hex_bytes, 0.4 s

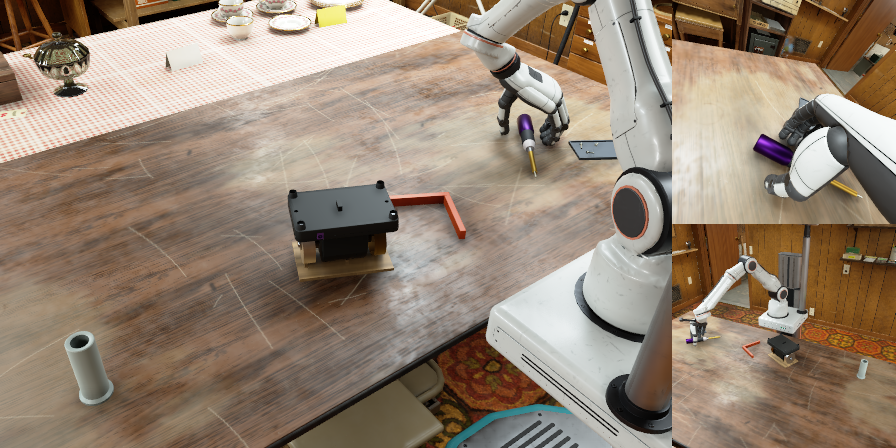R 446 742 1369, 2 98 20, 99 0 -10, 69, tips 21 19 177, 30 110 178, 6 109 178, -17 110 173, -39 113 155. Camera 766, 0 60 80, 100 0 0

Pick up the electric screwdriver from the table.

7FC7FA7FF8008007FF9A07FD8707F28007AA7F68007BC8018007C38007FF7CF800
